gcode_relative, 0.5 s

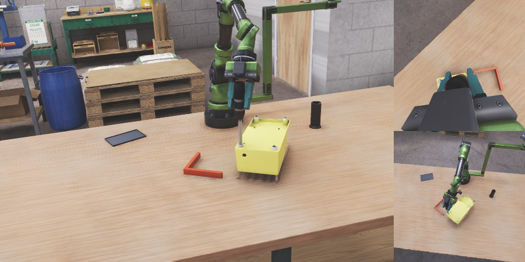R 510 -91 250, 43 -29 -85, -56 -83 0, 37. Camera 1510 -410 604, -91 17 -38, 21 97 -7

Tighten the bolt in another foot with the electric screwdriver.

G91 G1 X0.0 Y0.0 Z0.0 A0.0 B0.0 C0.0 S0.3
